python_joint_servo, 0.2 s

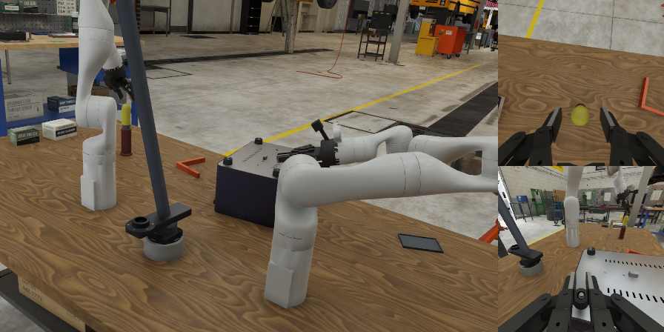R joints -54 81 -80 113 5 55 95, 338 -137 217, -40 88 -26, 91 41 0, 15. L joints -38 11 19 117 -42 39 77, 406 618 239, 49 8 -87, 16 -99 0, 57. Camera -730 -706 627, 79 51 -35, 57 -82 10
right.servo_j([-0.934, 1.409, -1.400, 1.968, 0.086, 0.957, 1.652])
right.gripper.move(0.015)
left.servo_j([-0.660, 0.192, 0.331, 2.046, -0.740, 0.676, 1.351])
left.gripper.move(0.057)

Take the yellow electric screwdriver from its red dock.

right.servo_j([-0.909, 1.321, -1.437, 1.988, 0.086, 0.923, 1.619])
right.gripper.move(0.041)
